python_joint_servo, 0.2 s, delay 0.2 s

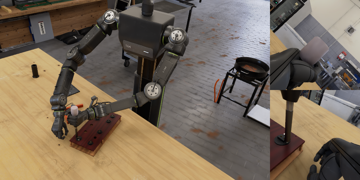R joints 45 27 -69 51 87 -26 -5, 599 -147 781, -10 36 -93, 97 26 0, 2, tips 14 29 90, 15 51 92, 5 36 62, -9 34 55, -18 33 50. L joints 37 0 -70 53 -92 -39 -140, 613 -123 959, 50 -86 8, -86 -50 -11, 0, tips 29 -53 86, 16 -30 59, 4 -29 59, -8 -25 55, -18 -24 54. Torso joints 817. Base. Camera 1280 594 1787, -73 -37 -57, -50 86 8
right.servo_j([0.782, 0.476, -1.206, 0.897, 1.518, -0.449, -0.080])
right.gripper.move(0.002)
right.move_thumb(0.014, 0.029, 0.090)
right.move_index(0.015, 0.051, 0.092)
right.move_middle(0.005, 0.036, 0.062)
right.move_ring(-0.009, 0.034, 0.055)
right.move_little(-0.018, 0.033, 0.050)
left.servo_j([0.649, 0.002, -1.229, 0.926, -1.612, -0.681, -2.443])
left.gripper.move(0.000)
left.move_thumb(0.029, -0.053, 0.086)
left.move_index(0.016, -0.030, 0.059)
left.move_middle(0.004, -0.029, 0.059)
left.move_ring(-0.008, -0.025, 0.055)
left.move_little(-0.018, -0.024, 0.054)
torso.move(0.817)
base.move(0.000, 0.000, 0.000)

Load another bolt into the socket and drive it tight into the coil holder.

right.servo_j([0.781, 0.478, -1.209, 0.902, 1.512, -0.444, -0.072])
right.move_thumb(0.014, 0.028, 0.090)
right.move_ring(-0.009, 0.034, 0.056)
right.move_little(-0.017, 0.033, 0.049)
left.servo_j([0.647, 0.003, -1.222, 0.933, -1.600, -0.671, -2.456])
left.move_thumb(0.028, -0.055, 0.085)
left.move_index(0.018, -0.039, 0.047)
left.move_middle(0.005, -0.037, 0.049)
left.move_ring(-0.008, -0.035, 0.043)
left.move_little(-0.019, -0.033, 0.038)
